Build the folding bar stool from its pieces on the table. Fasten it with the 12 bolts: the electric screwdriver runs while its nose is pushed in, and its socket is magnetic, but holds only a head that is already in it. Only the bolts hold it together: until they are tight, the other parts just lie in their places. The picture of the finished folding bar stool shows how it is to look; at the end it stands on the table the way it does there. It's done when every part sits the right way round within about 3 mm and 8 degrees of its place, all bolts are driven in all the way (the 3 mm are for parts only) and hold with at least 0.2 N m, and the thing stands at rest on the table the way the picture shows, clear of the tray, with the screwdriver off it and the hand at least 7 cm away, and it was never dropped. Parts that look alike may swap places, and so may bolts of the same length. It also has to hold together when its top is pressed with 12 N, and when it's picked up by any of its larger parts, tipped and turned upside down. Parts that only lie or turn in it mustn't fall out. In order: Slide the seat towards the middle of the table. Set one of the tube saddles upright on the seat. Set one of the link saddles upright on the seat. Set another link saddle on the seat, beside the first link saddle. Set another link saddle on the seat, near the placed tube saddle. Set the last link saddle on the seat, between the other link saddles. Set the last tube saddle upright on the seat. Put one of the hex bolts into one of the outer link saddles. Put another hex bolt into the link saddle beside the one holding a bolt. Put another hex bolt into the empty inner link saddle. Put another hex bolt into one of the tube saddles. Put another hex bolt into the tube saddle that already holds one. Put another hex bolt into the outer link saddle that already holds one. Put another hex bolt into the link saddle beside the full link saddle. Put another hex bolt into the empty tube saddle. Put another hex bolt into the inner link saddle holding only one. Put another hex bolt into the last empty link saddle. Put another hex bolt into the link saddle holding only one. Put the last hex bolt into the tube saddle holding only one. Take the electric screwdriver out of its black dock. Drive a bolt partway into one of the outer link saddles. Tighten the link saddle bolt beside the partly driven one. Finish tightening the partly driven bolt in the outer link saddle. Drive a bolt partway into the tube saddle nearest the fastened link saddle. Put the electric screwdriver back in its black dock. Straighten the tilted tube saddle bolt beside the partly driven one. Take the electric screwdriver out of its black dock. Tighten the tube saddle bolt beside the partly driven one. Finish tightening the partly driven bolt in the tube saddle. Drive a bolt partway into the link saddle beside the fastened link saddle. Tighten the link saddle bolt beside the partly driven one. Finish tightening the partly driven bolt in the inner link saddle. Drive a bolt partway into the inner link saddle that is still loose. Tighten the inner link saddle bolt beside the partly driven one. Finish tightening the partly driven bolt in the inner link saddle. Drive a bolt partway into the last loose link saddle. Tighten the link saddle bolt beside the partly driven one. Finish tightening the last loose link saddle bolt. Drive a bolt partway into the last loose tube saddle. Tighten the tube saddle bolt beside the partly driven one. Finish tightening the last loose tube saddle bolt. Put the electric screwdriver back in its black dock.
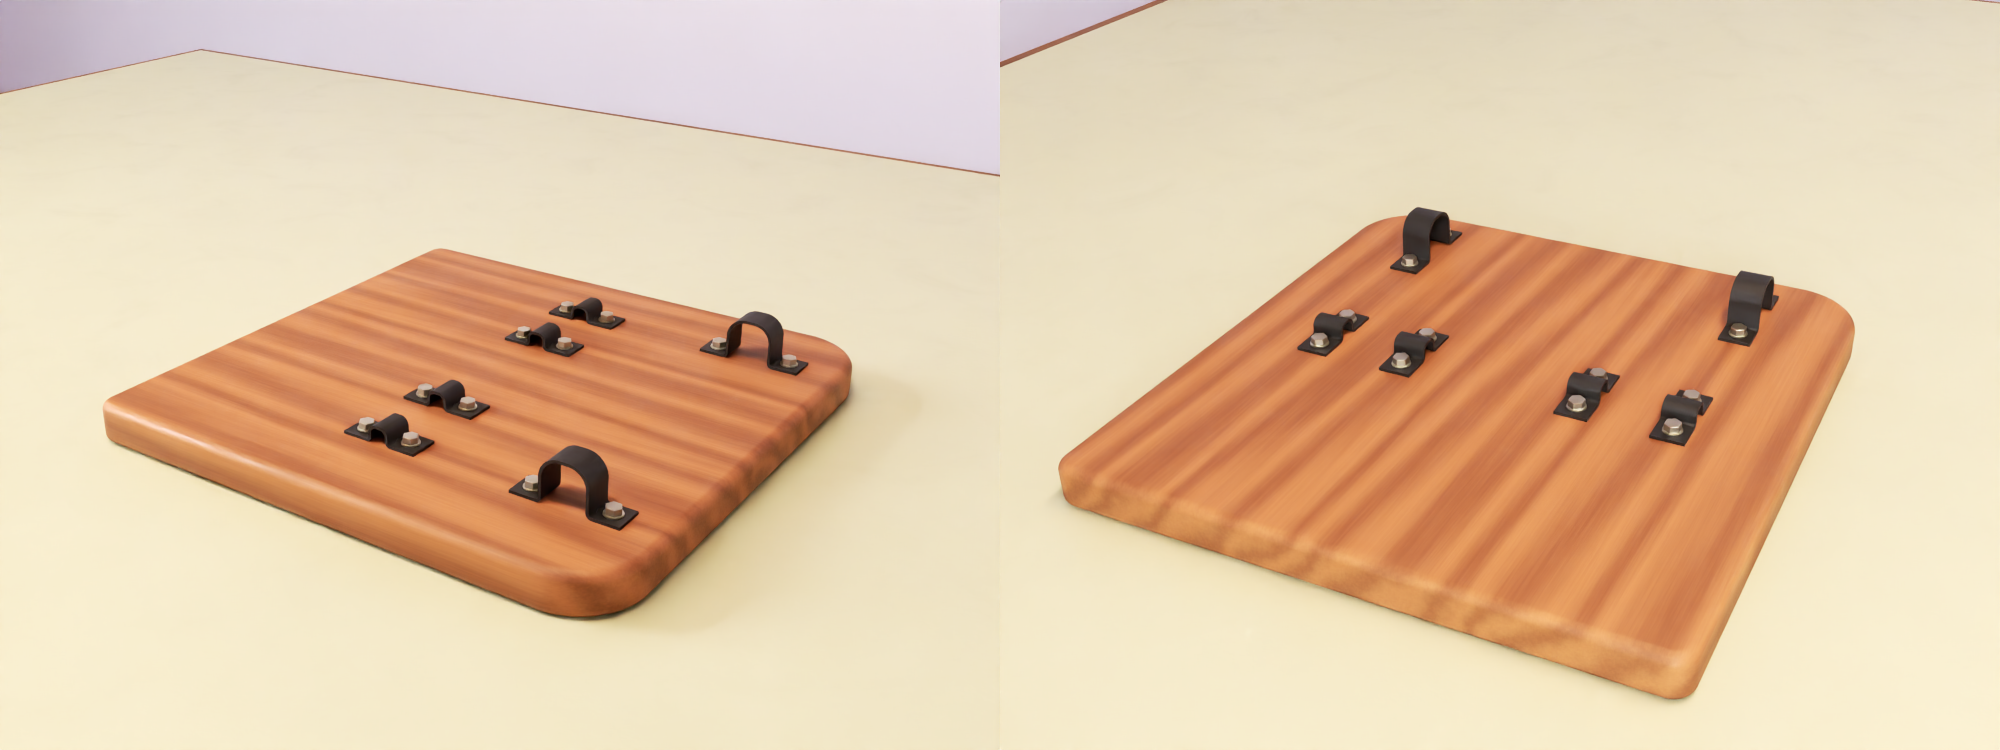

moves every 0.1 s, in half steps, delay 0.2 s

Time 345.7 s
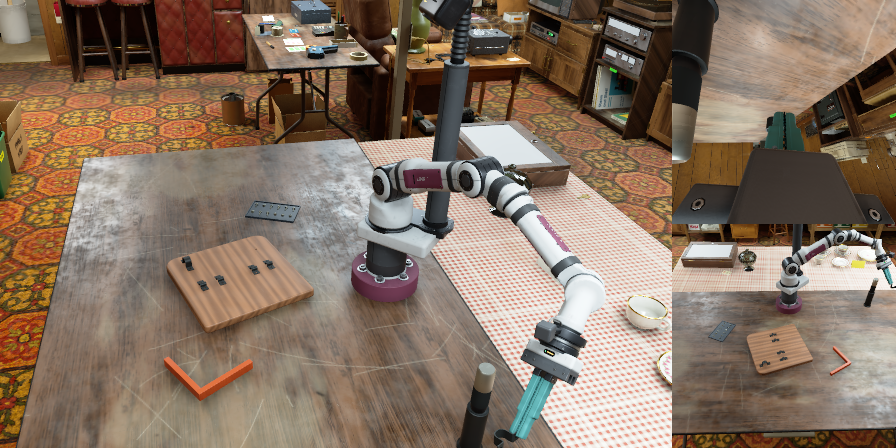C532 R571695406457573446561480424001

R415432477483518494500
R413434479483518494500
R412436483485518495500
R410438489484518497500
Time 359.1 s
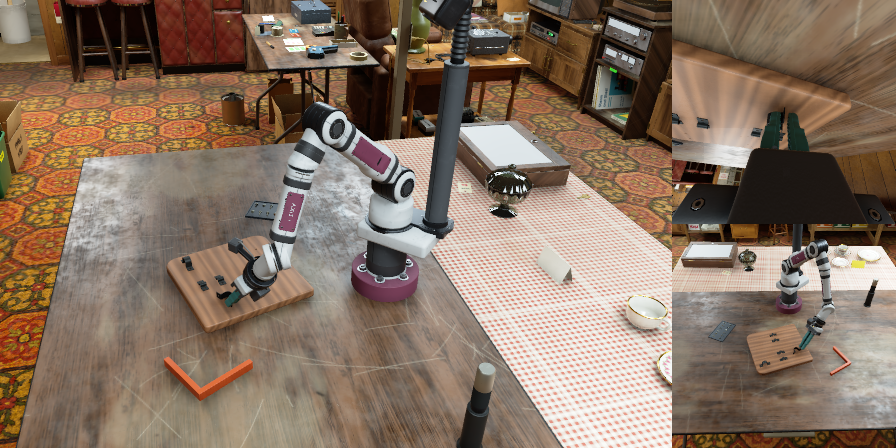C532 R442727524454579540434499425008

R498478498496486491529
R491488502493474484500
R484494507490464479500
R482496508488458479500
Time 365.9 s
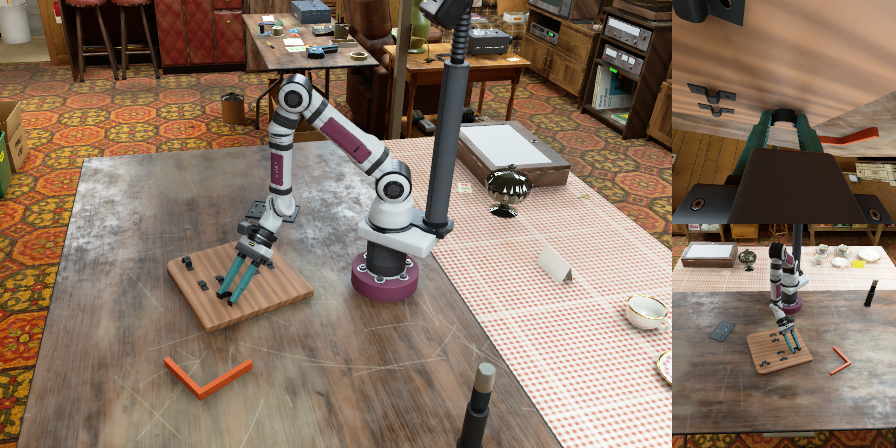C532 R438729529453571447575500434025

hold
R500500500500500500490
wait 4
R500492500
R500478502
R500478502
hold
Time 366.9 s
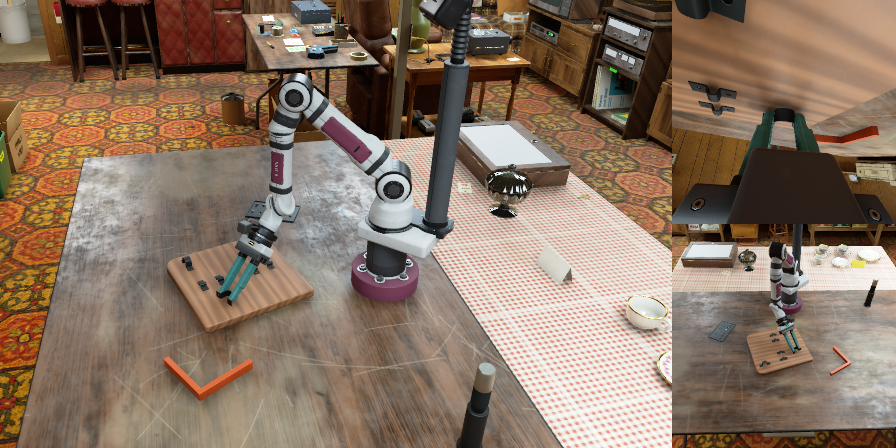C532 R438728529453571447575500434024

hold
hold
R500498500
hold
hold
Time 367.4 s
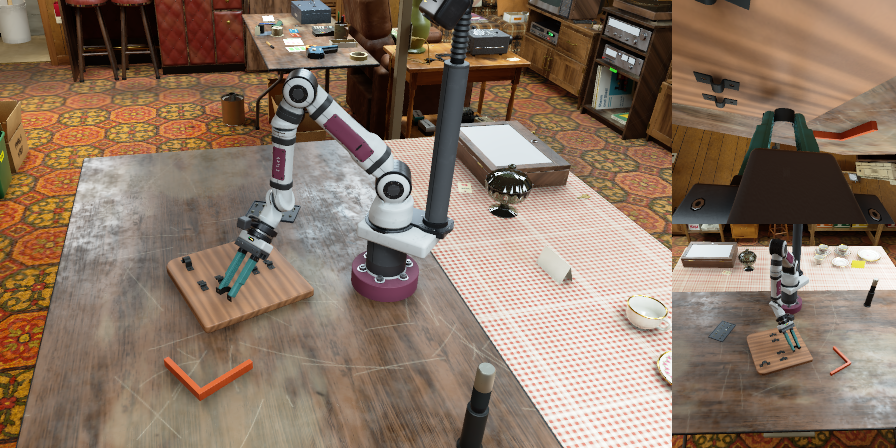C532 R438726529453571447575500434024

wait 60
R500496500
R500488500
R497474495
R492456488496498501500
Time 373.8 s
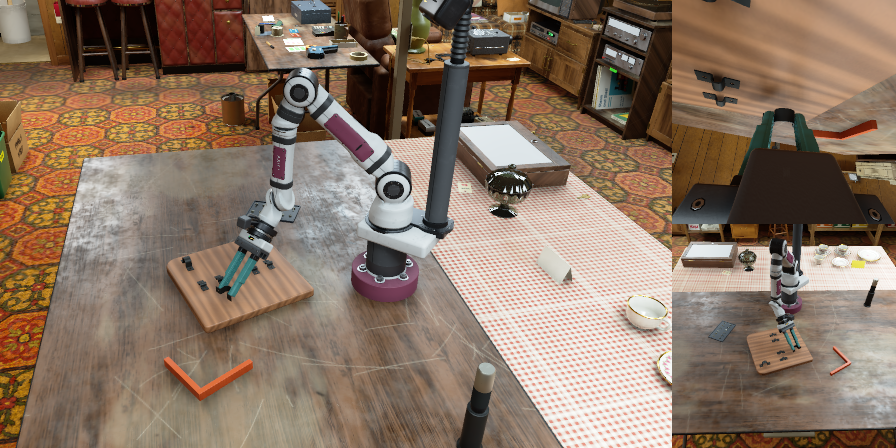C532 R438725529453571447575500434024

R487442475489492504500
R479432455479482504500
R480432440472472498500
R497442440472466490500
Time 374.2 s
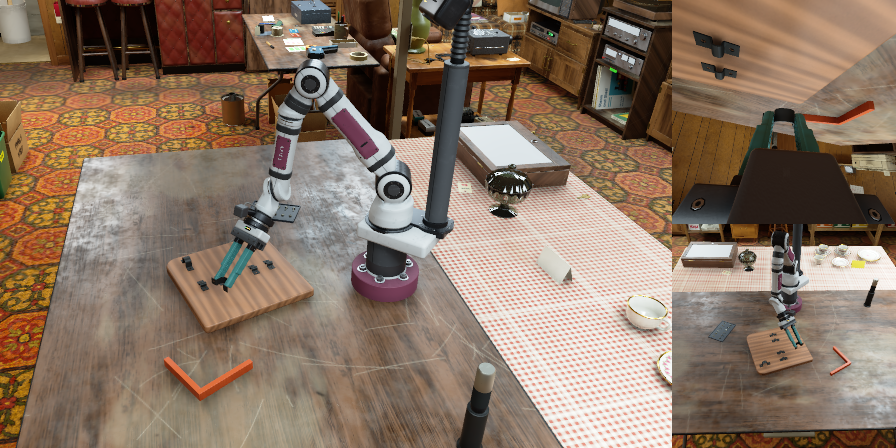C532 R436715525455567442577498437024

R517456452478464479500
R531474470486464470500
R541492491498464463500
R549510511507466457500
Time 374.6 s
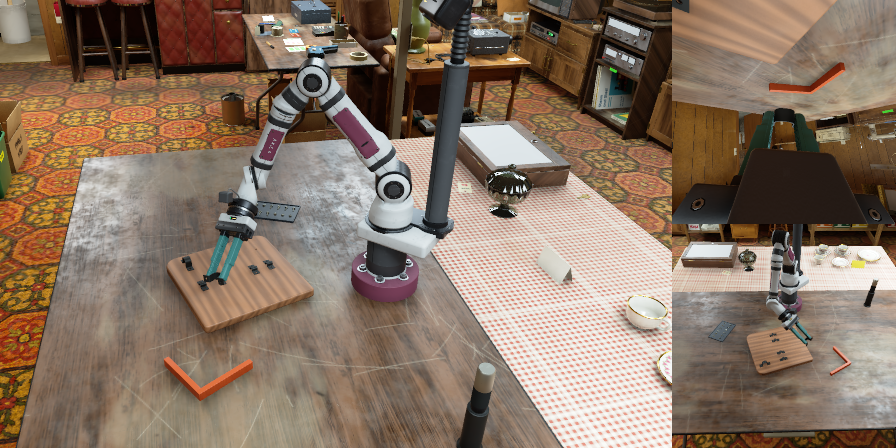C532 R436704514477560423589480458024

R552524532519470453500
R550534554529474451500
R544538571541480452500
R535540585549486455500
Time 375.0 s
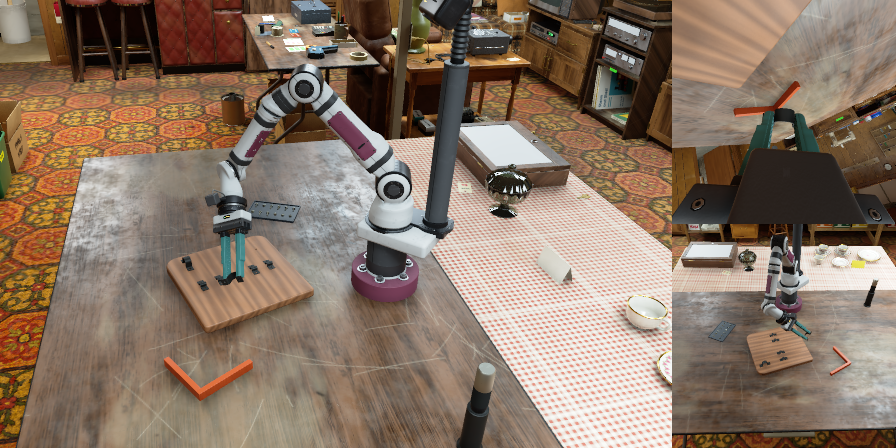C532 R447707517514567427586455475024

R527540594552490458500
R519534600557494463500
R512530605560496468500
R506524606563500475500
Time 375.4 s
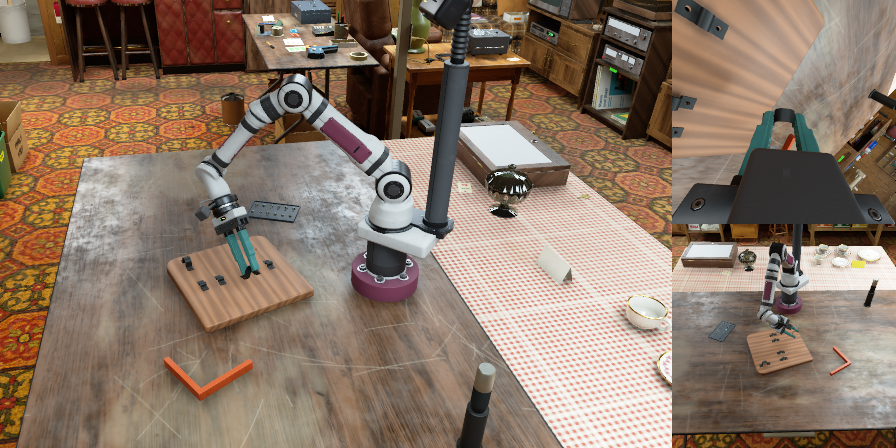C532 R453715536543578455571440464024

R497520606564502479500
R491514607565504484500
R485508605566506488500
R482502602567506494500
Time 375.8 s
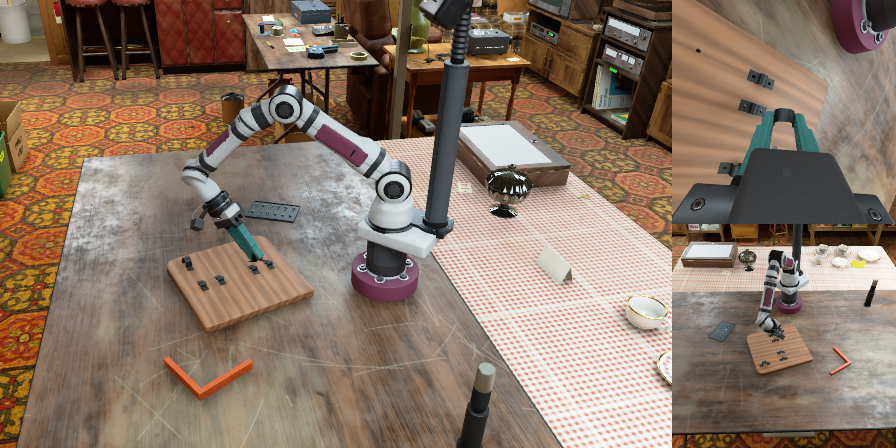C532 R454720558557582490561450438024

R477502597566506498500
R474504591563506502500
R478514573551506503500
R486528546533504501500
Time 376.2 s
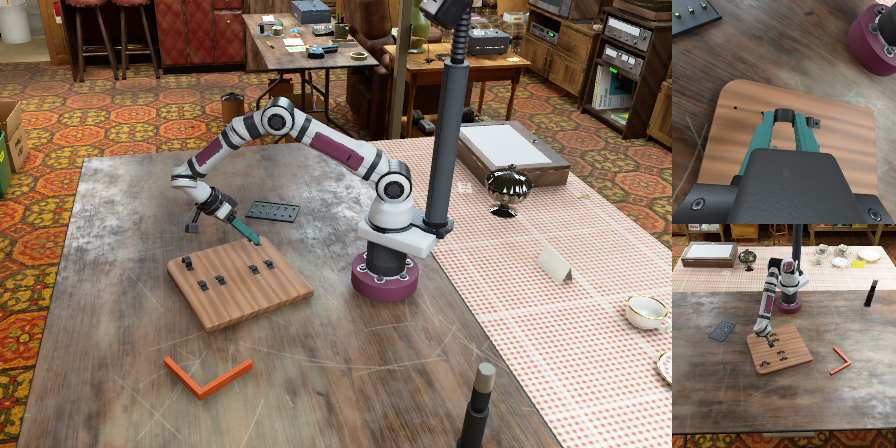C532 R449720579560576523554482418024

R493534523516500500500
R498522508506498501500
hold
hold
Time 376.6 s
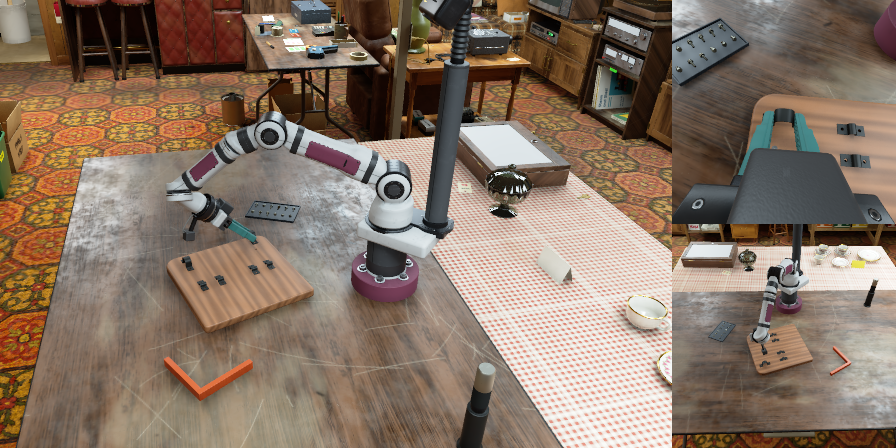C532 R447725588561570537553500415024

hold
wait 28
R500504500
R502516502500502498500
R503522503
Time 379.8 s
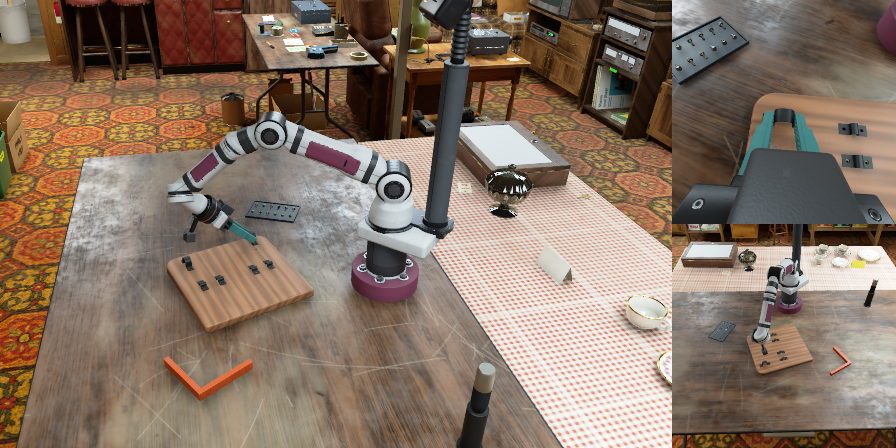C532 R447725588560571537553500415024

R504522501
R502516500
R500508500
hold
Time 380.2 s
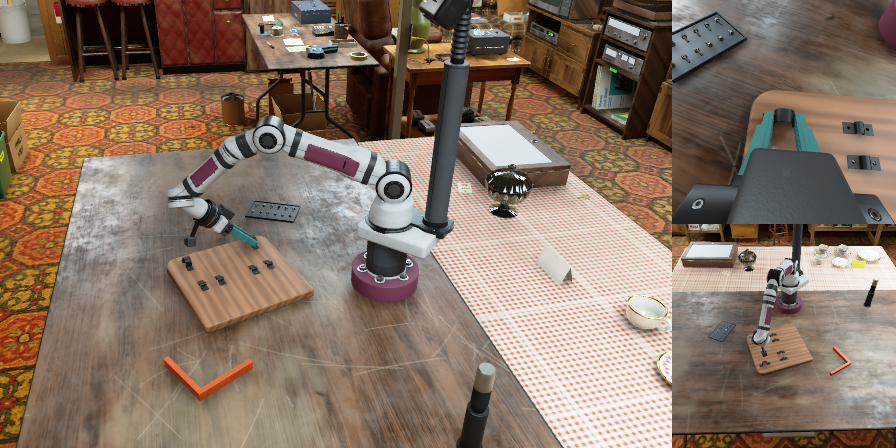C532 R447729588561570537552500415024

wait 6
R502502502
hold
hold
hold
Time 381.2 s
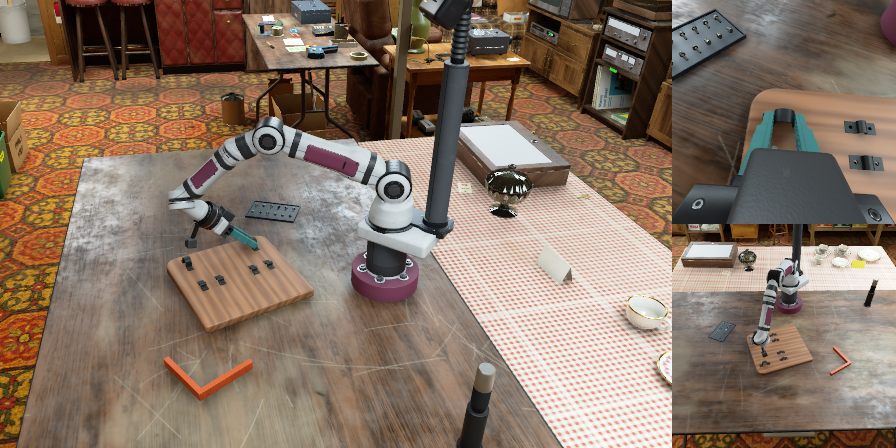C532 R447730589561570537552500415024

R500502500
R500502500500500500515
R500502500500500500508
hold
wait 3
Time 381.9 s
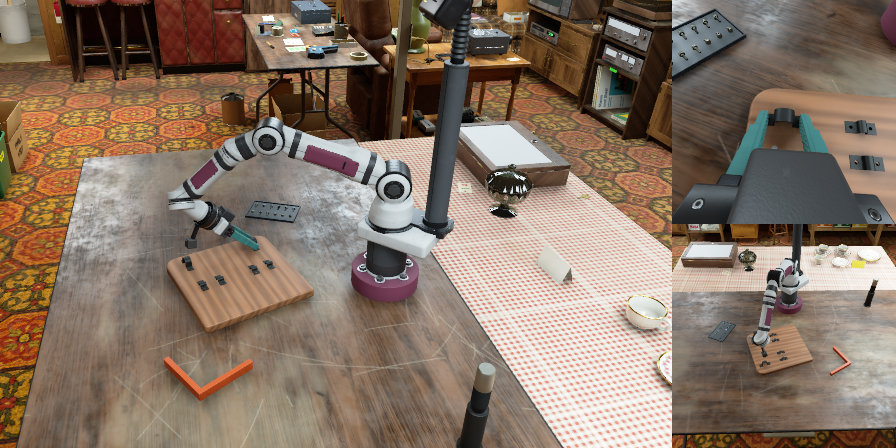C532 R447730589561570537552500415038

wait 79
R498494500
R493480494
R488468491
R486466491
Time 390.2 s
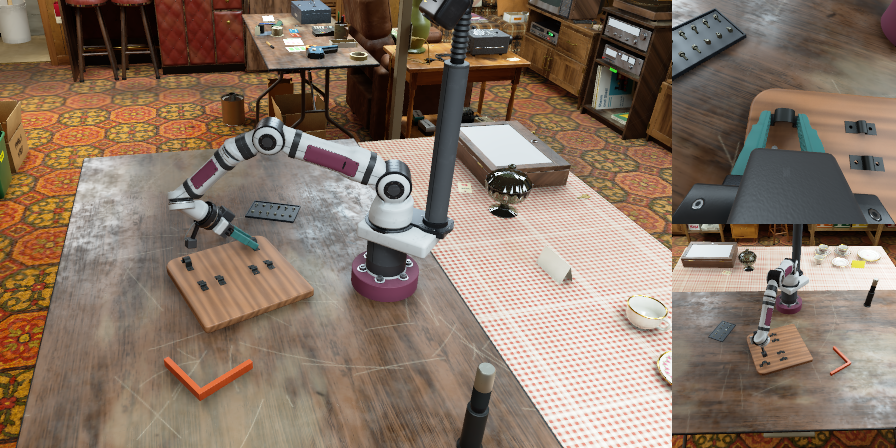C532 R447730589561570537552500415032

R488468497498494498500
R492472510493484494500
R494478525486472489500
R498484538482460482500
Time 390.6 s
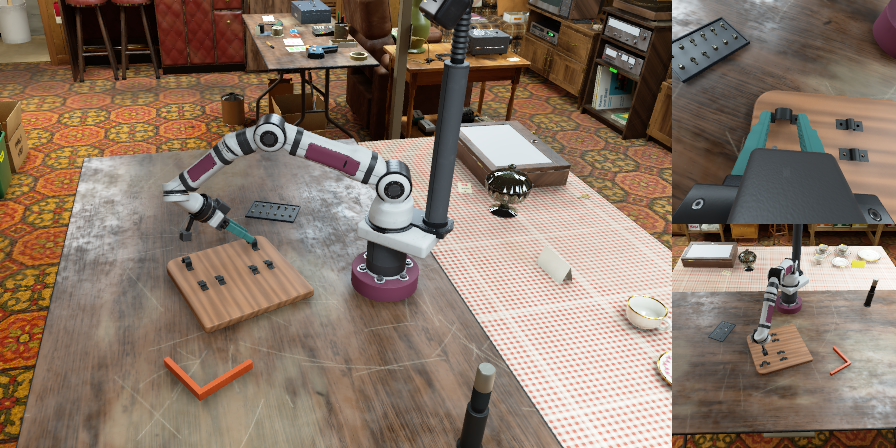C532 R445723587560570537553499415032

R498488545478452477488
R500490547477448474500
R499492549475448474500
R500492547475448472500
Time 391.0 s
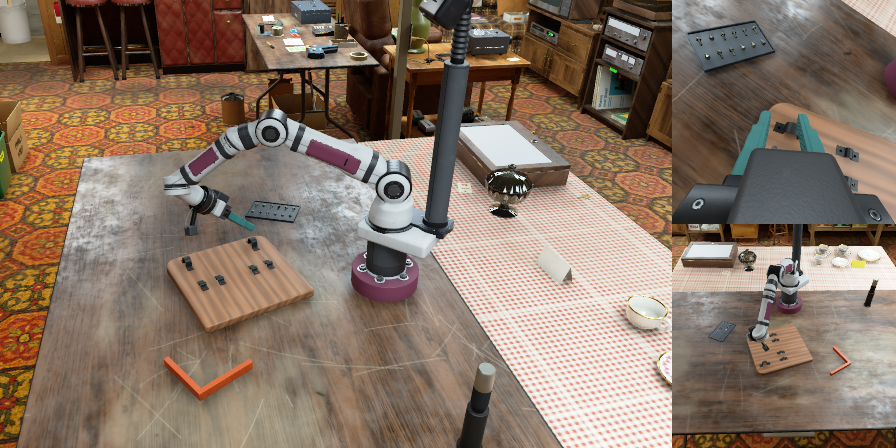C532 R444719594558569544572482434032

R500492545478448471500
R500492545478448469500
R501492543479450467500
R501494543479450465500
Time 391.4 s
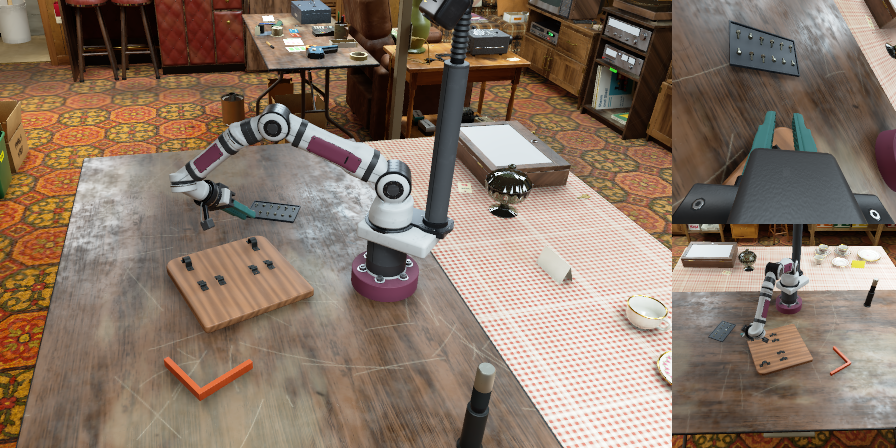C532 R444718604553566553585456470020

R499494541479450465500
R500496539480452463500
R500496539480454461500
R502498537480454461500
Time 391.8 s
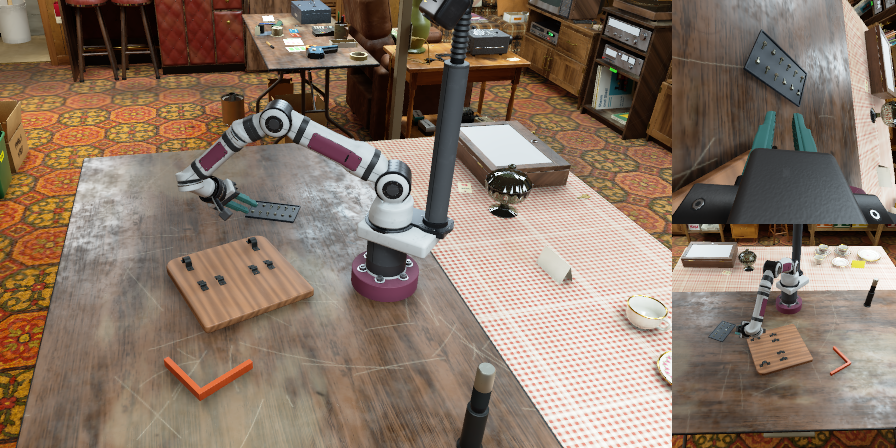C532 R444716613548563562575434509020

R502498535480454461500
R501498533480454459500
R501500533481454457500
R503504531483456457500
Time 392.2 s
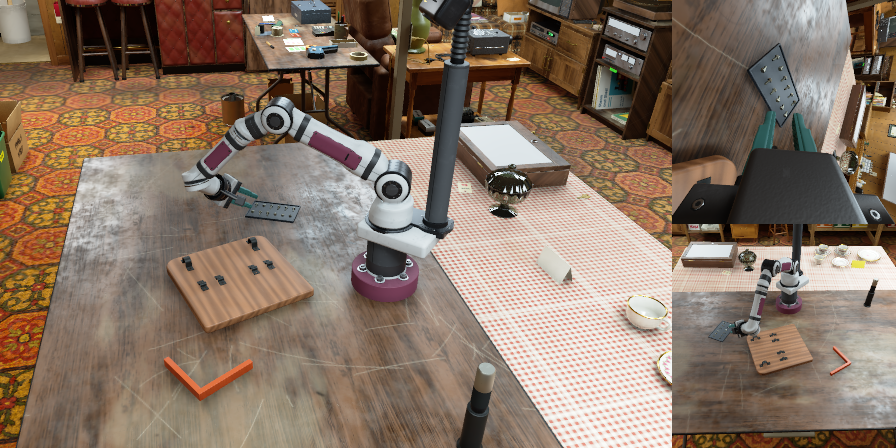C532 R445716621543559568545420541020

R502506529483456457500
R502506529481458457500
R502506527481458455500
R503508525483458455500
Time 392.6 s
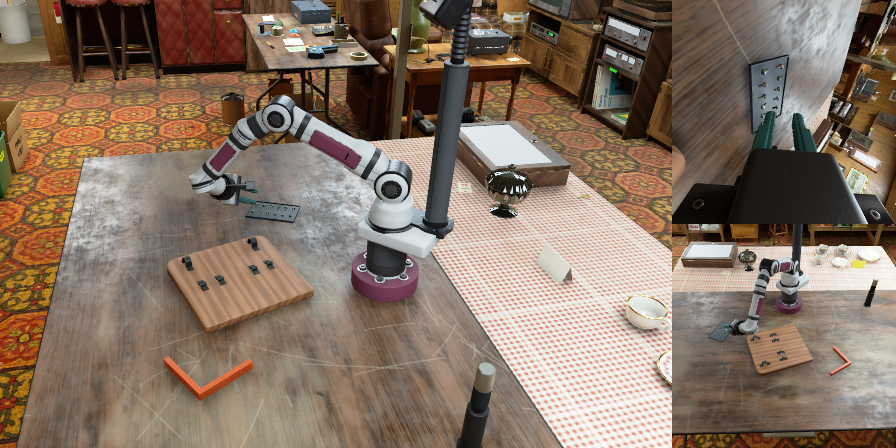C532 R445716628538556574502420560020

R503510525484458453500
R501510525484460453500
R501512523484460453500
R502514521484460453500
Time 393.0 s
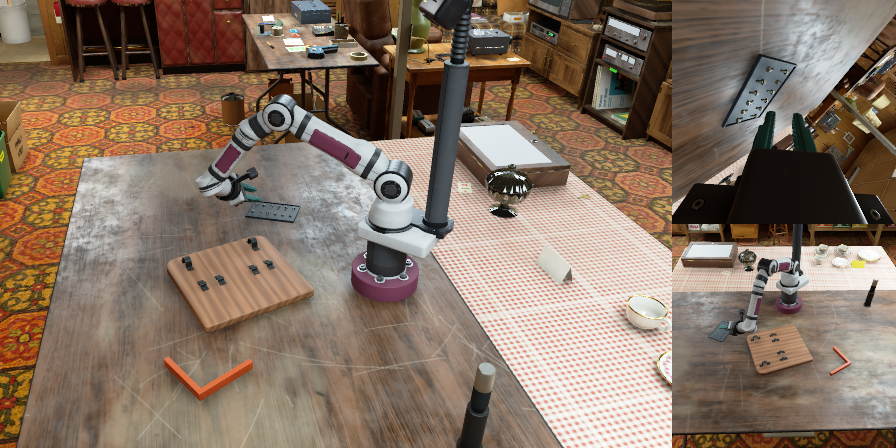C532 R446718633534554577458435563020

R502514519484460453500
R502516519484460453500
R502520519486462454500
R502524517487464456500
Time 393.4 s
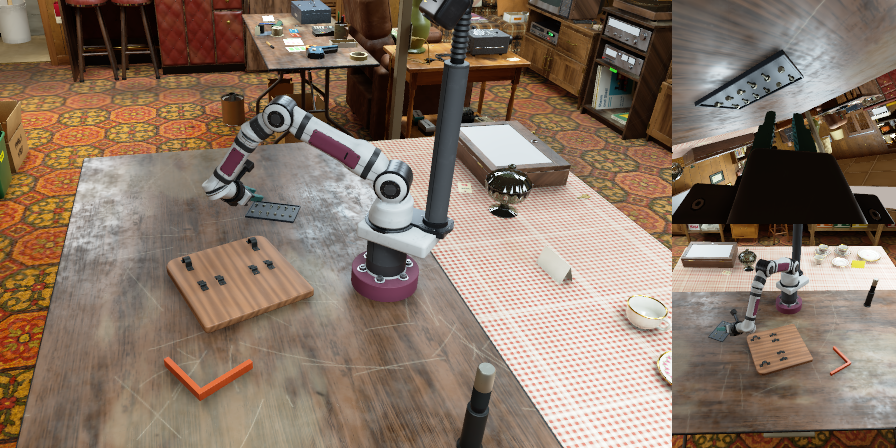C532 R446720638529552580422464552020

R504530517489472465500
R506536520492484480500
R507532516496492491500
R505518507
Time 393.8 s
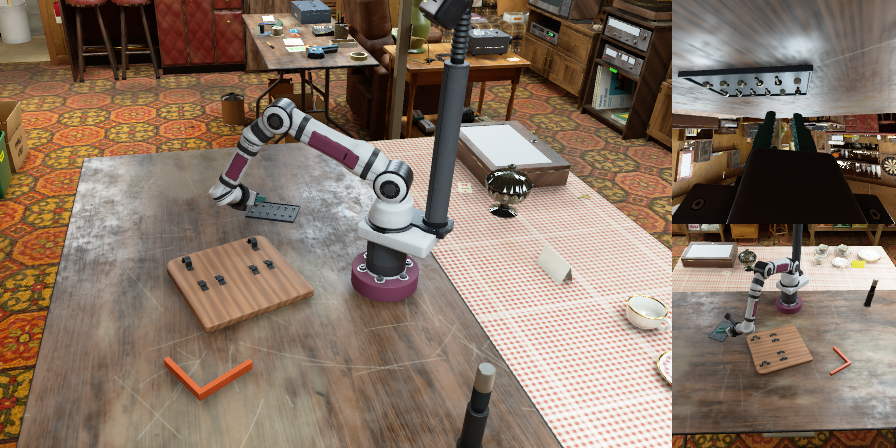C532 R447725642525551582405495532020

R502504502
hold
hold
hold
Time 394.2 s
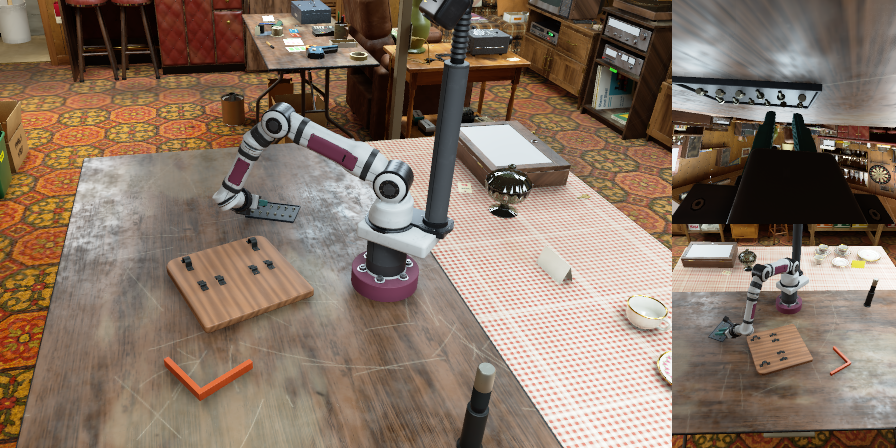C532 R448729645524552582404500529020

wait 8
R500500500500500500492
R502504502
R503508507
R504512511500502500500
R503512513
R503512513
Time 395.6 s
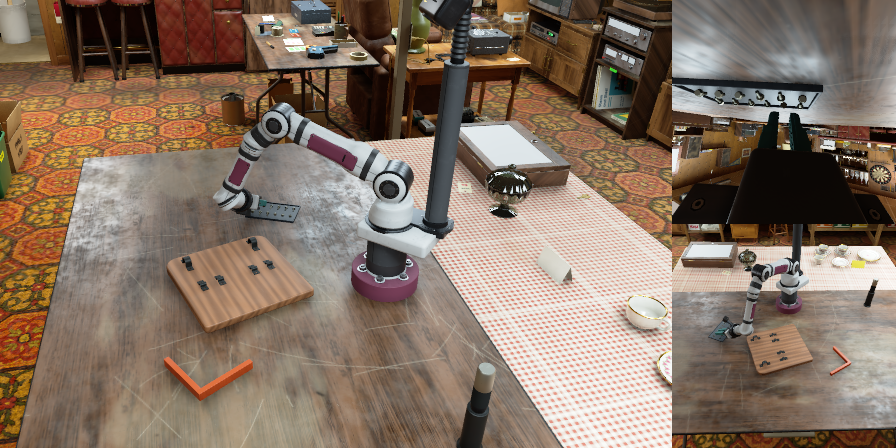C532 R448730645524552582404500529012

R505512513
R505512513
R503510513
R500506508
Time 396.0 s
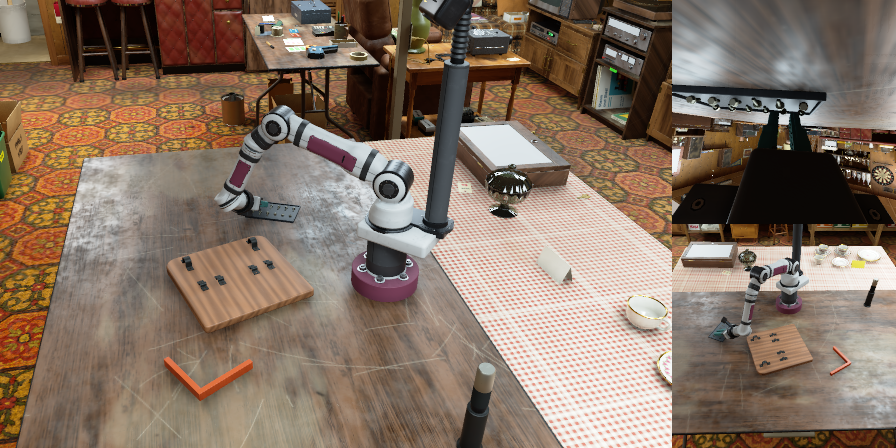C532 R449733648525552582404500530012

hold
hold
hold
hold
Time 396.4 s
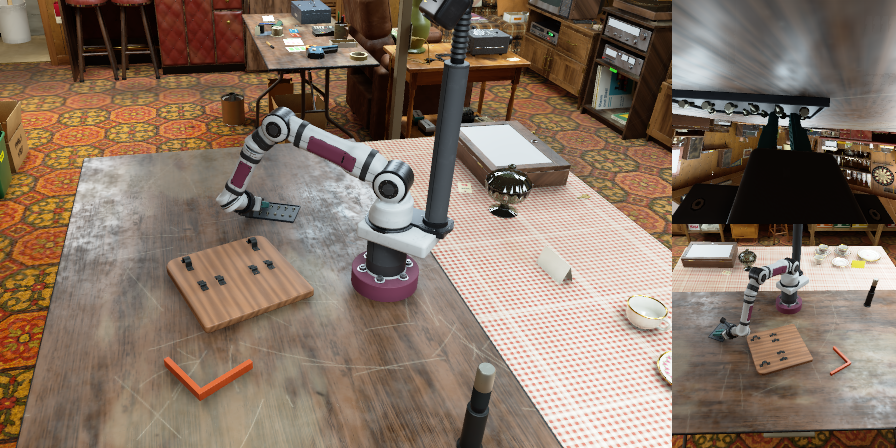C532 R449734650525552582405500530012

R500502500500502500488
hold
hold
hold
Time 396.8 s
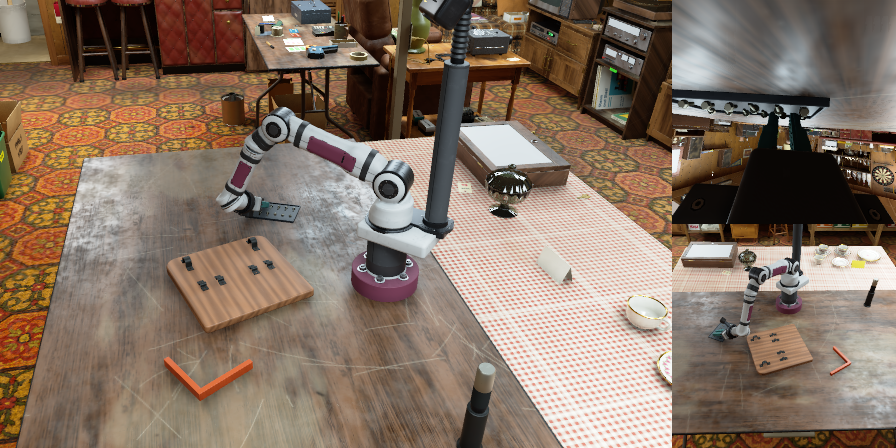C532 R449734650526552582405500530012

hold
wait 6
R500498500
R500490500
R500484500
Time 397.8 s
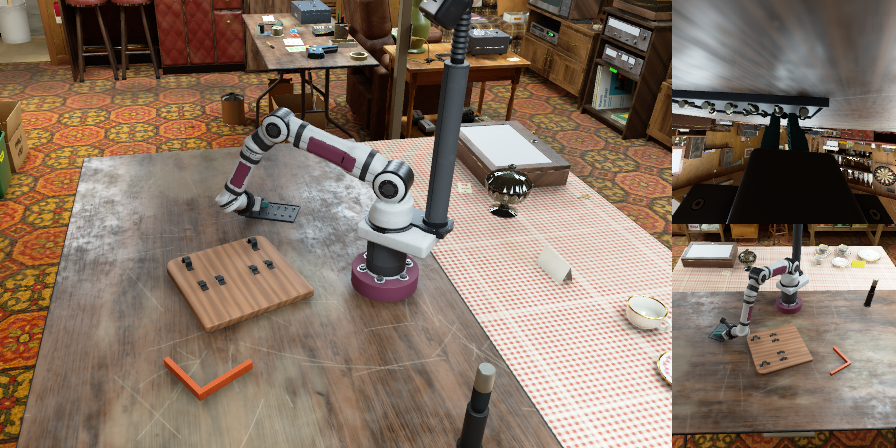C532 R449734650526552582405500531008

R502482500
R502484500
hold
hold
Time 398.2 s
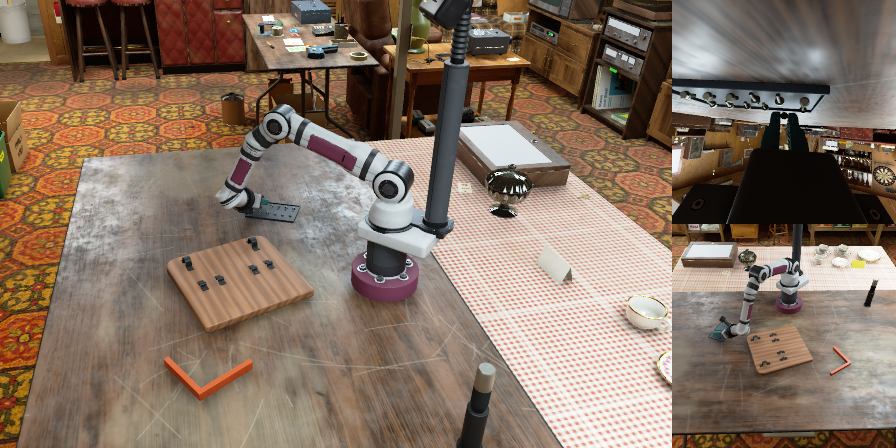C532 R449731650526552582405500530008

hold
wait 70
R500492500
R500480498
R500468490496500499500
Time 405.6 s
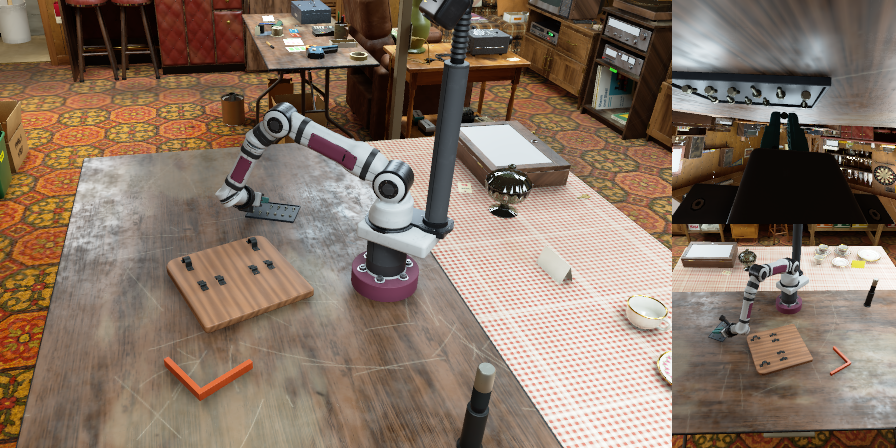C532 R450730650526552582405500530008

R498458479491500496500
R492460453479500491500
R484472425466500488500
R480484405455498488500
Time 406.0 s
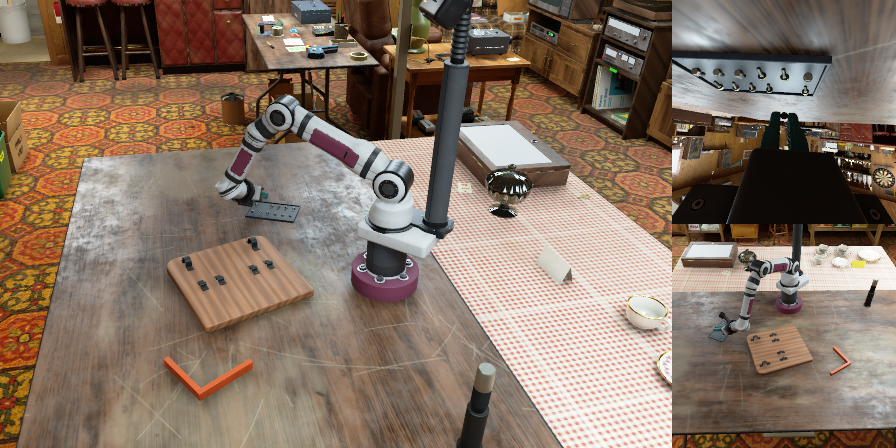C532 R449724648526554580405501530008

R474492396449494489500
R468496395448490493500
R462500395450486495500
R458502393451482498500
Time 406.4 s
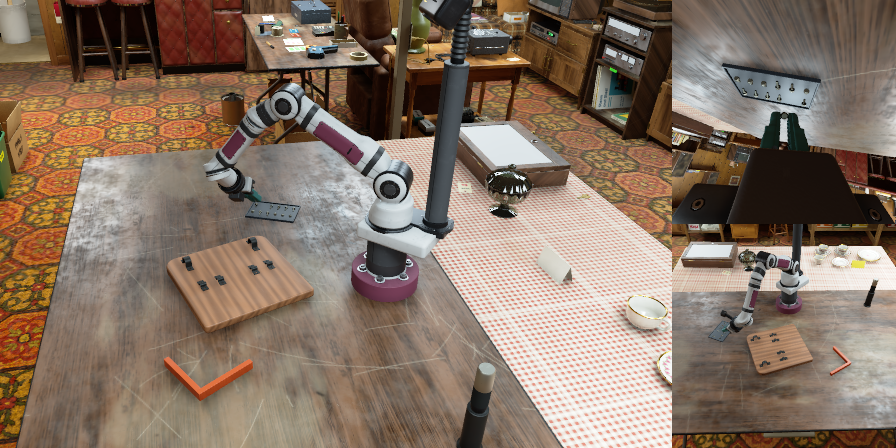C532 R445720629529572563405517525008

R458506391453480500500
R462508391452478502500
R462506391454478504500
R460504391456476505500
